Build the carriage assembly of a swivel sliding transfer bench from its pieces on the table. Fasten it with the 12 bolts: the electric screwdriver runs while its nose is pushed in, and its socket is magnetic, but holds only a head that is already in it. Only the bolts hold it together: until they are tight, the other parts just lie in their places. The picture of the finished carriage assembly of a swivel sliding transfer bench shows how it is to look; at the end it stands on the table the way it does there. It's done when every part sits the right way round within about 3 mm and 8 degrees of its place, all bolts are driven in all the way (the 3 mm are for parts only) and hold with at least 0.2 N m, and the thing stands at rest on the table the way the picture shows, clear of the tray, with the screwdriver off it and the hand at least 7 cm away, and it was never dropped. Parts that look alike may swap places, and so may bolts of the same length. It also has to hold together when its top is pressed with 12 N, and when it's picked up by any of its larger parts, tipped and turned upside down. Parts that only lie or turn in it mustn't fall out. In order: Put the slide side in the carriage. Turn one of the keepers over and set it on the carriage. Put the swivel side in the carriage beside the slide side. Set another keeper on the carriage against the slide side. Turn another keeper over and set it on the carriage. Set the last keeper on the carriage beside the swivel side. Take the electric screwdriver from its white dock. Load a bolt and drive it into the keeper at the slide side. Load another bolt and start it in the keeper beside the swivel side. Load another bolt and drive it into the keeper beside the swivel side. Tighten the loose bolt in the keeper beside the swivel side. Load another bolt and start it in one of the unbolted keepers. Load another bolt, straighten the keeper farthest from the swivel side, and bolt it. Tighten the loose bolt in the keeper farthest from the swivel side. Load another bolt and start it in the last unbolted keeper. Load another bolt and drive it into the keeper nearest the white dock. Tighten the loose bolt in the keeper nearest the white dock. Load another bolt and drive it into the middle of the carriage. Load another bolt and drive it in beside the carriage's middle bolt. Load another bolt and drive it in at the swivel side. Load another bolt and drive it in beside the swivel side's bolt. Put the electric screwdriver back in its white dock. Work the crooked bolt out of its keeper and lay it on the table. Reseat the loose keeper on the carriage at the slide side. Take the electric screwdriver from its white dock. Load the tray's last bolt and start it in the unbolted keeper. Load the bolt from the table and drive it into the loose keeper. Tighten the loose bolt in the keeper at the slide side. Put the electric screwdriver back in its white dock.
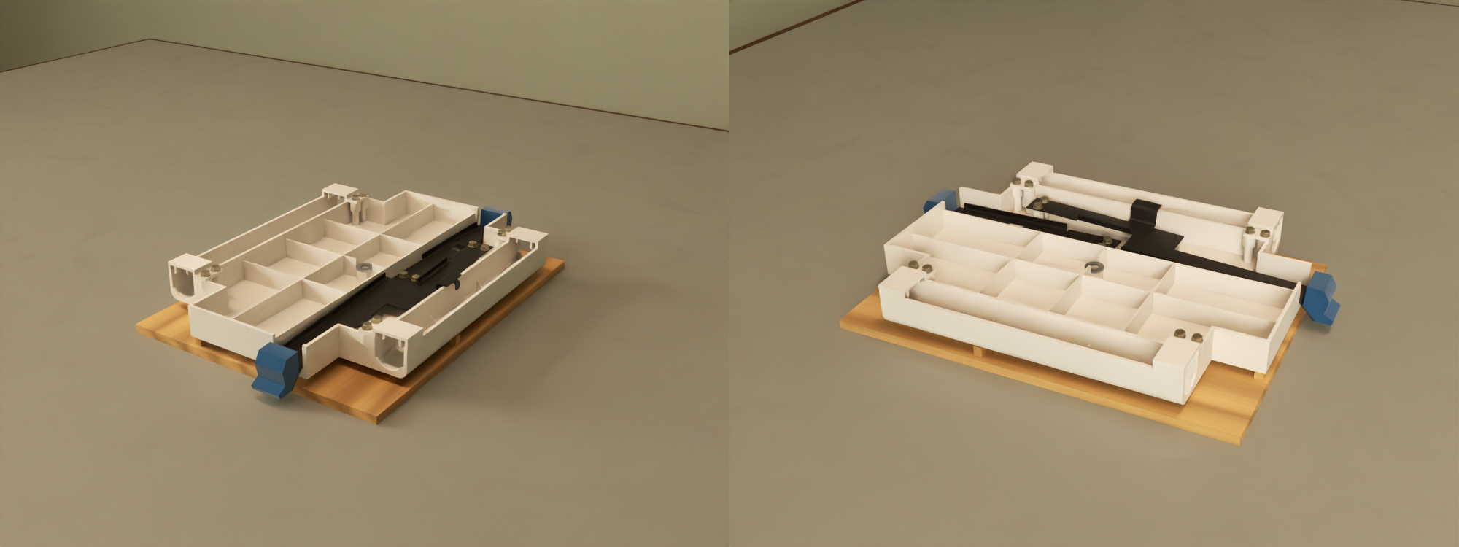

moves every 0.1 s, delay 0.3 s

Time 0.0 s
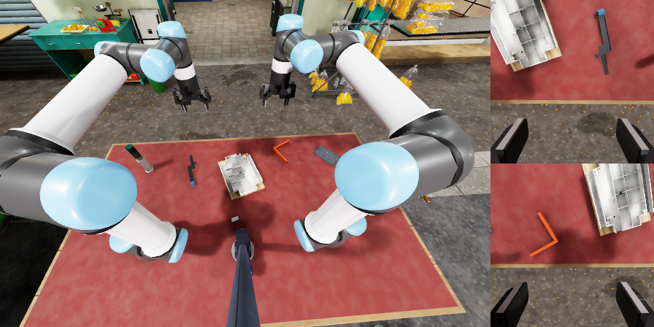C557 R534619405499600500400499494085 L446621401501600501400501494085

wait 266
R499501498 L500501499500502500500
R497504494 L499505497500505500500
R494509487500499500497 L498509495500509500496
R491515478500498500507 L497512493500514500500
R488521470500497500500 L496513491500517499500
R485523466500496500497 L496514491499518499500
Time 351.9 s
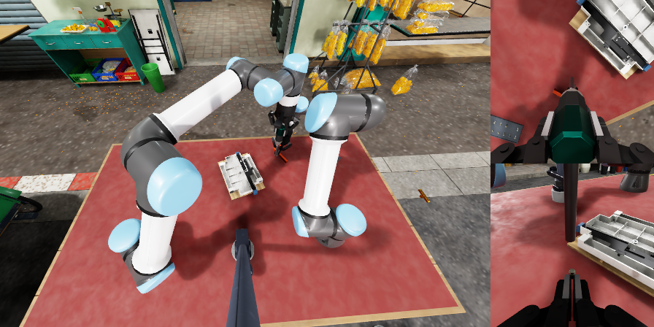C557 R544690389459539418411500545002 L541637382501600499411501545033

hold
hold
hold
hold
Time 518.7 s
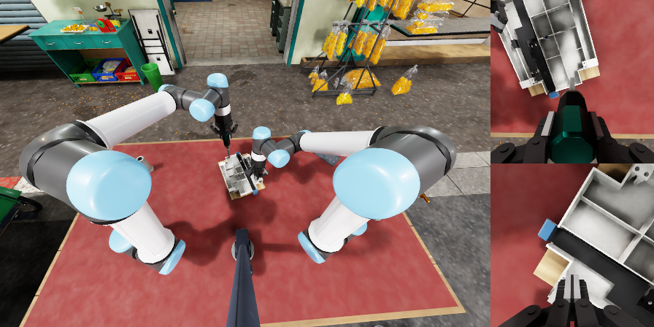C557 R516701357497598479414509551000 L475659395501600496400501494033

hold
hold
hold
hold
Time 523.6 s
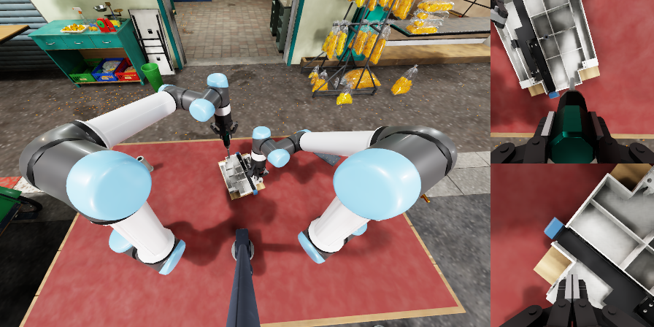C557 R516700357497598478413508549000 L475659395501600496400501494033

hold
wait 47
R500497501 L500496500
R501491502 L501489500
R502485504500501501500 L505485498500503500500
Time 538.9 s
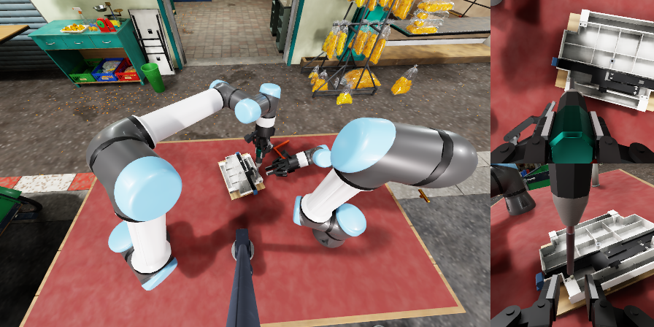C557 R531690362408537486494521598026 L518659368493597476444516581033

L500500500
hold
hold
L500500500
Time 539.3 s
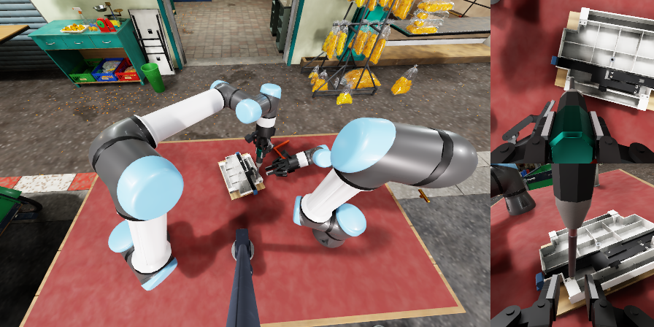C557 R531690362408537486494521598026 L519659368493597476444516581033

hold
hold
hold
L500500500
hold
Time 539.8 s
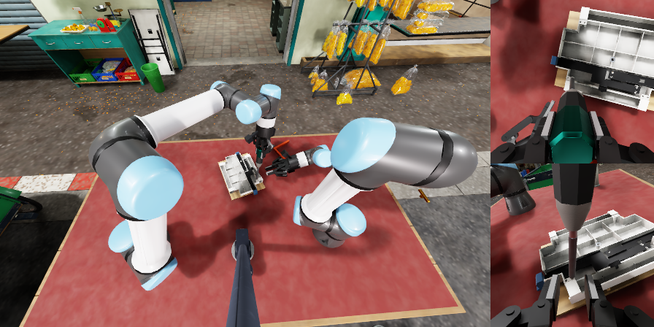C557 R531690362408537486494521598026 L519660368493597476444516581033

L500500500
L500500500
L500500500500505499500
L500500500500512497500
L500499500500516496500
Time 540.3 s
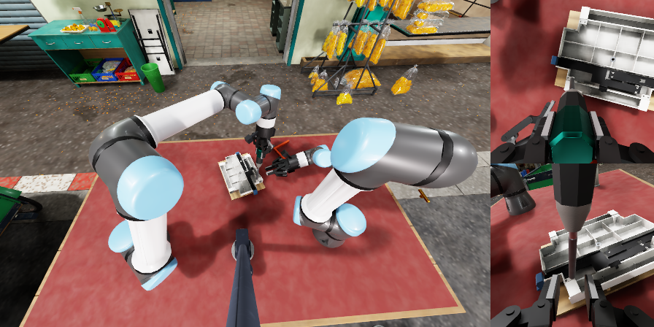C557 R531690362408537486494521598026 L519660368493597476444516581033

L500500499499517496500
L500500499499516497500
L500500499499516497500
L499500500499516496500
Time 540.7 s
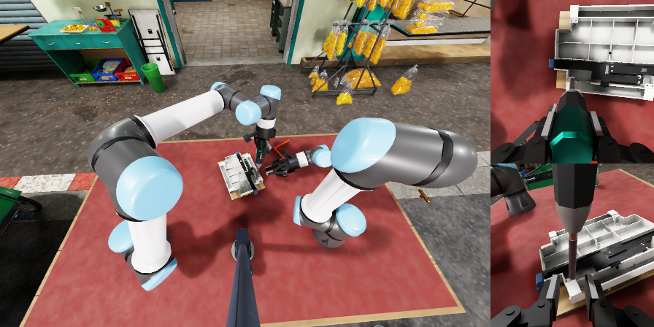C557 R531690362408537486494521598026 L519661368493597477467520592033

L499500500499516496500
L500501500500508499500
L501500500501494502500
L500500500501485504500
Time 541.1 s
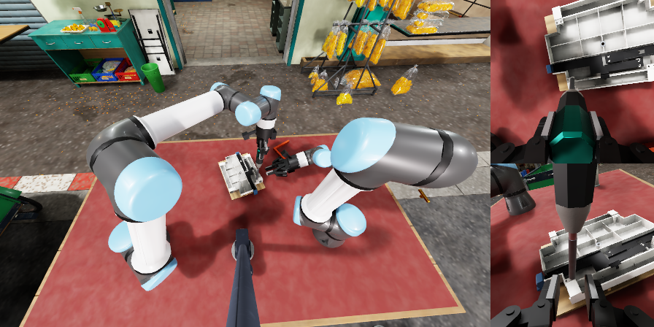C557 R531690362408537487494521598026 L518661368493597477489522597033

L500500500501483504500
L500500500501483504500
L500500500501483504500
L500500501501483504500
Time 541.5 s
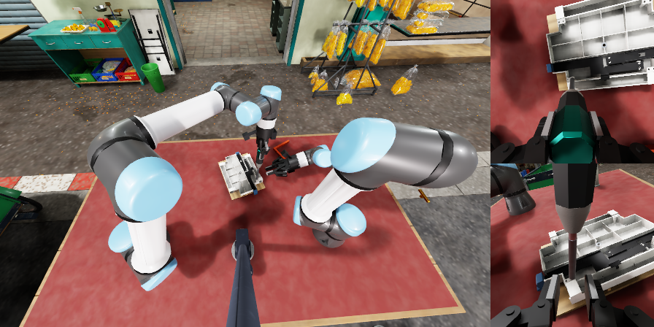C557 R531690362408537486494521598026 L519660368493597477472520594033

L500500501501483504500
L500500500501483504500
L499500500501483504500
L499500500501483504500
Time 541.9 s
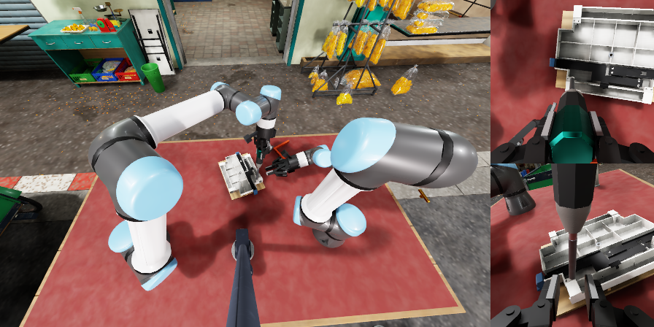C557 R531690362408537486494521598026 L519661368493597476447517583033

L500500500501483504500
L500500500501483504500
L500500500501483504500
L500501500501483504500
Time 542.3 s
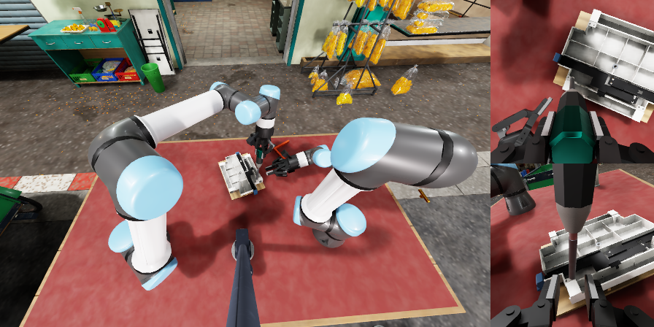C557 R531690362408537487494521598026 L518661368494597475426512567033

L500501500501483504500
L500501500500487503500
L500500500
L500500499500499500500
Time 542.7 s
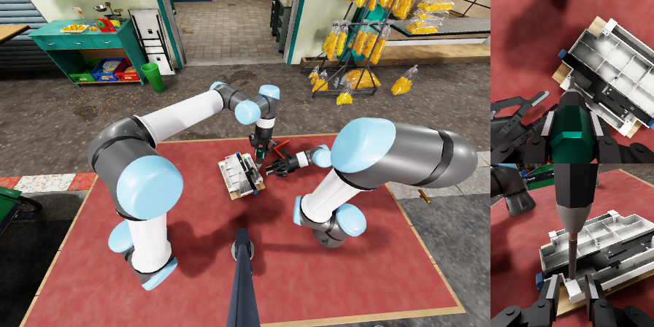C557 R531690362408537486494521598026 L518661368494597475411507545033

hold
hold
hold
hold
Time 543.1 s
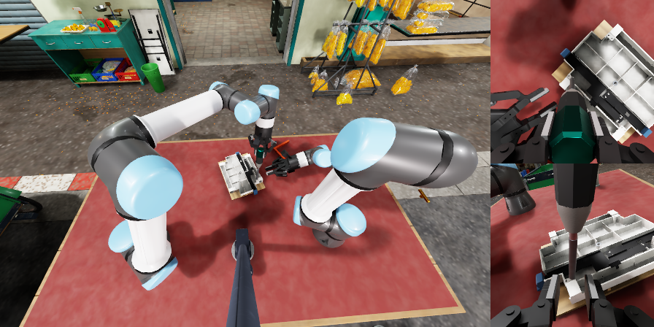C557 R531690362408537487494521598026 L518661368495597475409506541033

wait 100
R498501500500500500503
R493503499499500500503
R487505497499500500497
R482507496
R481508496499501500500
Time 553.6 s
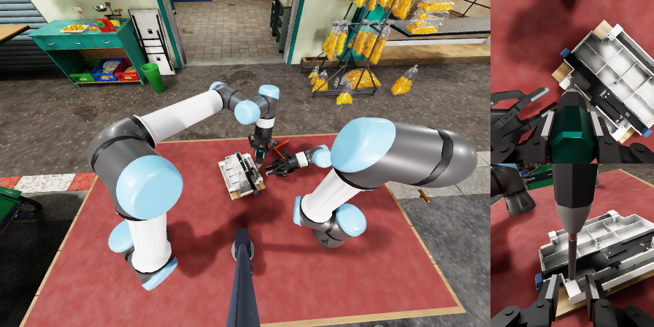C557 R530690362408537486494522597029 L518661368495597475409506541033

R484507497
R488505498500501501497
R490504498
R491503498500500500500
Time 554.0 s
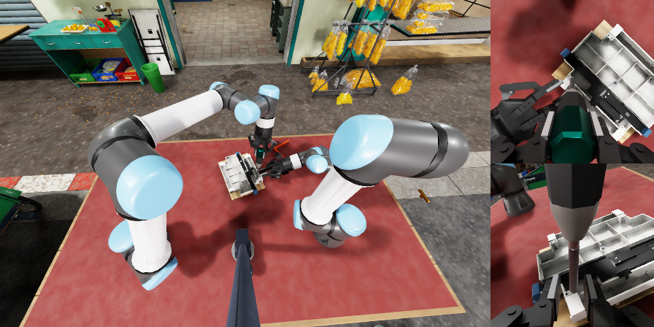C557 R522693361408537486494523597024 L518661368494597475409506541033

R492503498
R494503499
hold
R499500500500501500503
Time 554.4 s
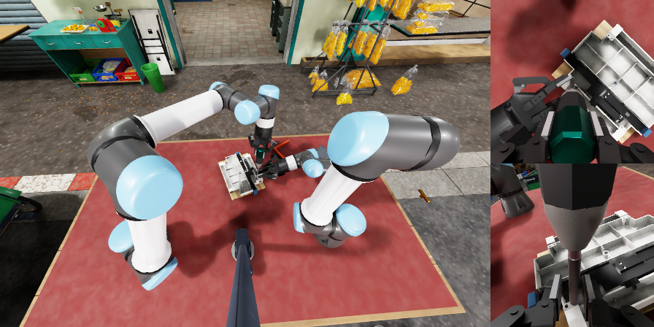C557 R518695360408537485494523597021 L518661368495597475409506541033

R500500500500501500503
R500500500500500500495
hold
hold
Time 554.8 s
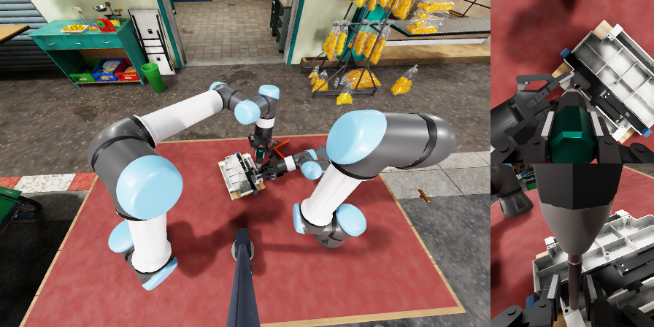C557 R517695360408537486495523597024 L518661368495597475409506541033

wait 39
R500500501
R500501502500500500495
hold
R500500500
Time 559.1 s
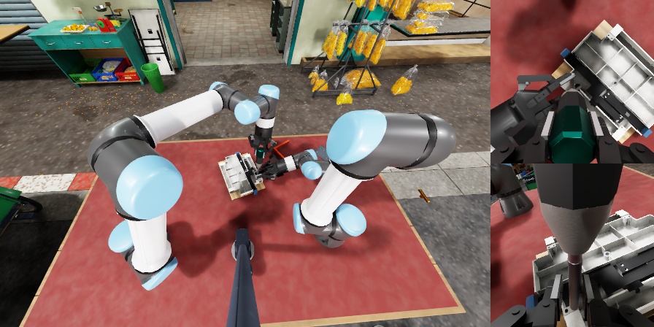C557 R517695360408537486494523597020 L518661368495597475409506541033

hold
R500500500500500500485
hold
L500501500
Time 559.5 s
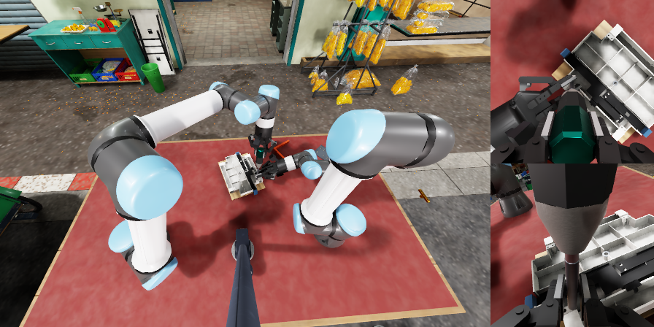C557 R517695360408537486494523597010 L518661368495597475409506541033

hold
hold
hold
hold
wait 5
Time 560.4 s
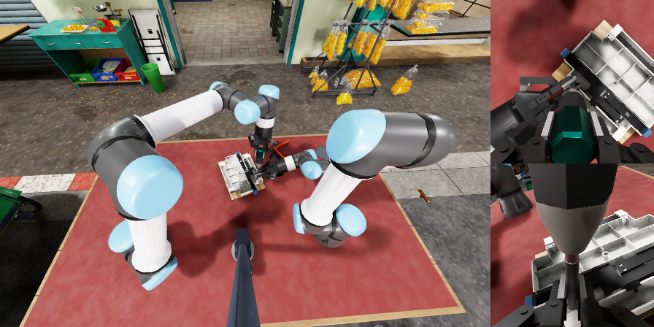C557 R517695360408537486494523597009 L518661368494597475409506541033

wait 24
R500501500
R500502499
R500503499
hold
R500504499500497501500
R500504499500492502500
R500504499500488502500
R500503499501487502500
R500503499501489502500
hold
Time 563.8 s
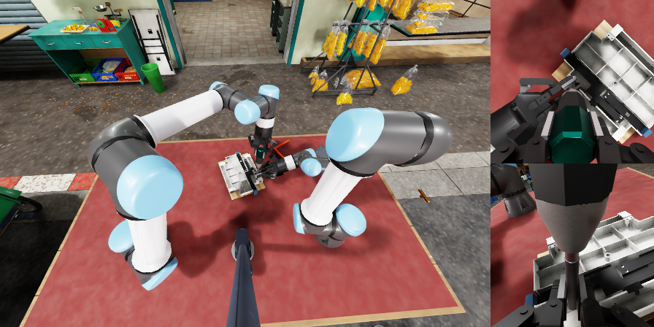C557 R517696360409534479486523596009 L518661368495597474409506541033

hold
R500504499
hold
hold
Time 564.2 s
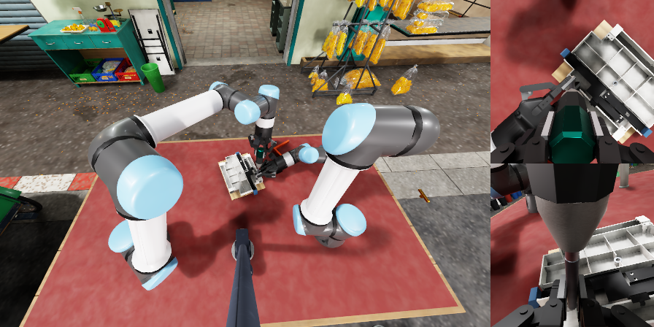C557 R517696360411532468474521594009 L518661368495597475409506541033

hold
hold
hold
hold
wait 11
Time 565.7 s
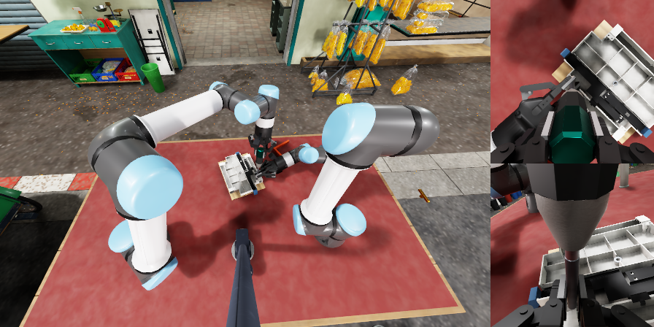C557 R517696360411532468474521594009 L518661368495597474409506541033

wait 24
R500503500500499499500
R500503500500494500500
R500503499501489502500
R499503500501487502500
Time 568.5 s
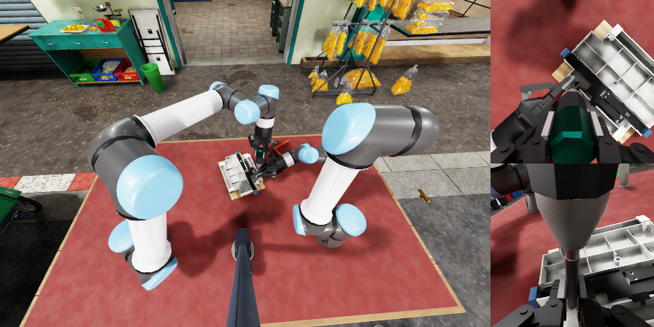C557 R517696360411532468474521594009 L518661368495597474409506541033

R499503500500487502500
R499503499500486503500
R499503499501487503500
R499503499501487503500
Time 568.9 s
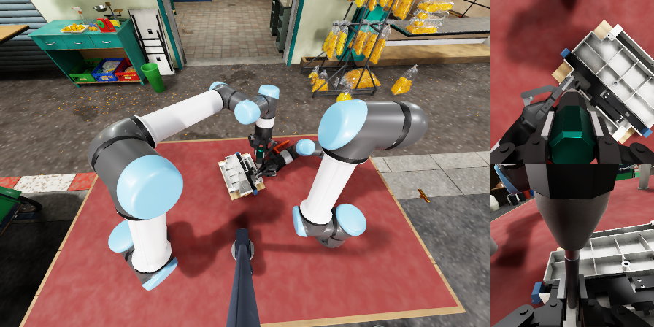C557 R517696360417529453457519588009 L518661368495597474409506541033

R499504499500486503500
R499503499501486503500
R499503499501488502500
R499503499500492501500
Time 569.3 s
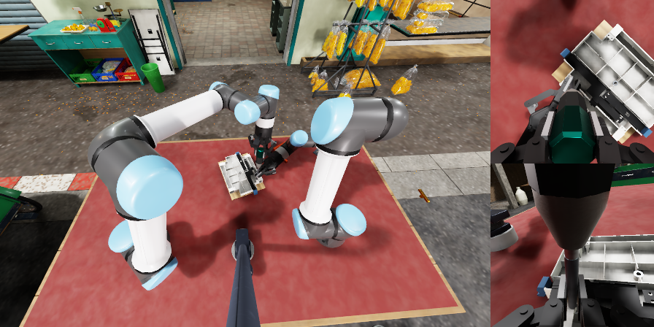C557 R517696360429526435436516576009 L518661368495597474409506541033

hold
hold
R499504499
hold
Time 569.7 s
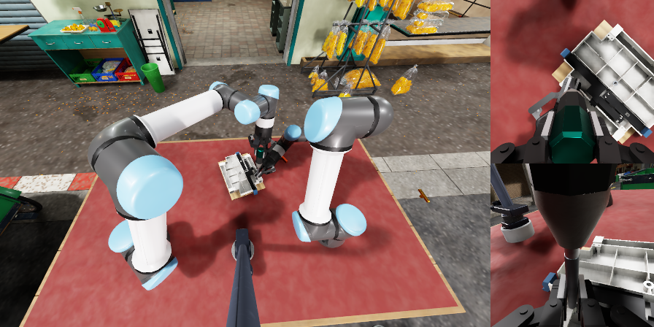C557 R517696360434525429430514570009 L518661368495597474409506541033

hold
hold
hold
hold
hold
R500502500
hold
R500501500
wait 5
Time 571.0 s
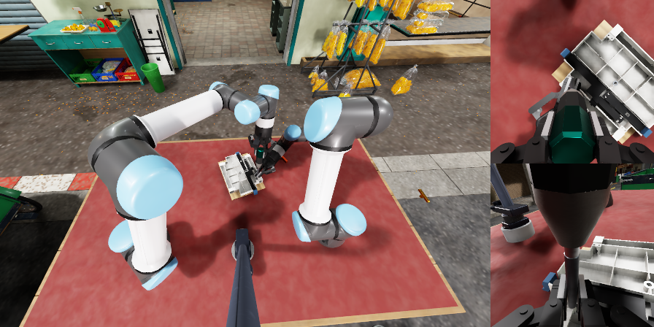C557 R517697360434524429430514570009 L518661368495597474409506541033

hold
hold
hold
R500501500500499500514 L500500500
R500501500500499500506
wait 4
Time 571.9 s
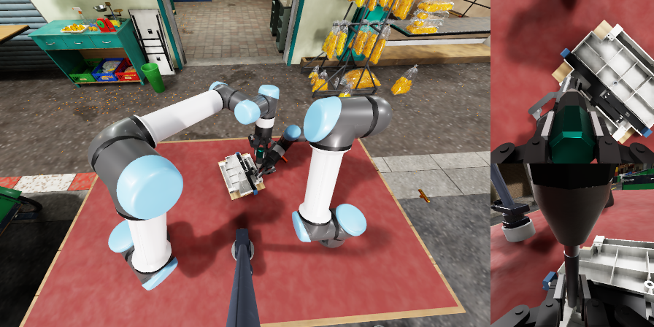C557 R517697360435524428429514569015 L518661368495597474409506541033

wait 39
R500500500500500500507
hold
hold
hold
R500500500500503499500
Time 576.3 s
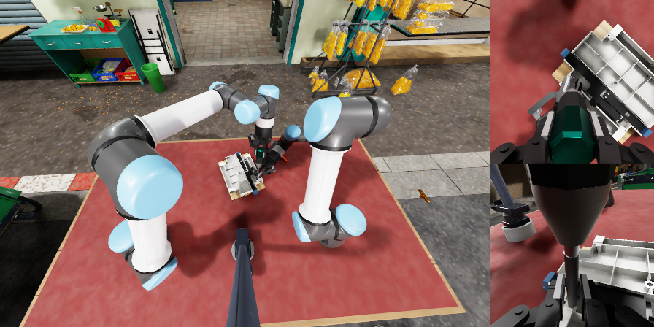C557 R517697360435524428429514569023 L518661368495597474409506541033

R500499500500509498500
R500499500500515497500
R500499500499517496500
R500499500499518496500
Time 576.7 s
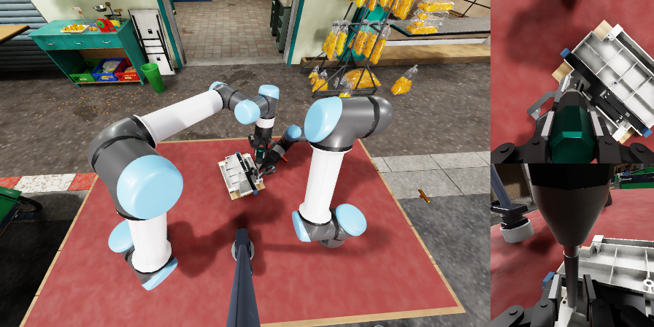C557 R517697360431525432433515573023 L518661368495597474409506541033

R500498500500518495500
R500499499500518495500
R500499499500518496500
R500499500500518496500
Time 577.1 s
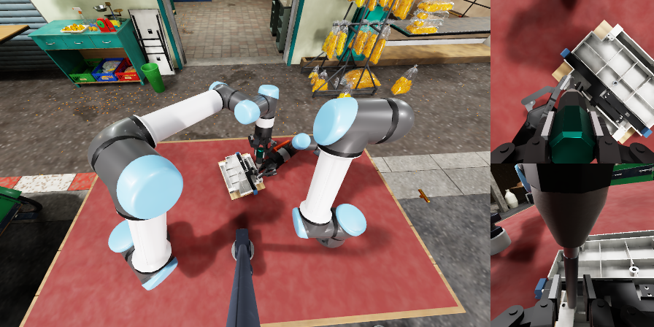C557 R517696360417529452456520587023 L518661368495597474409506541033

R500499500500517495500
R501499499500516496500
hold
hold
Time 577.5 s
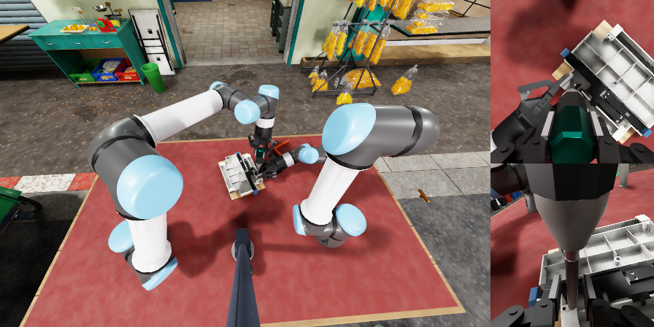C557 R517696360409535477484523596023 L518661368495597474409506541033

R500500500500501500500
hold
hold
hold
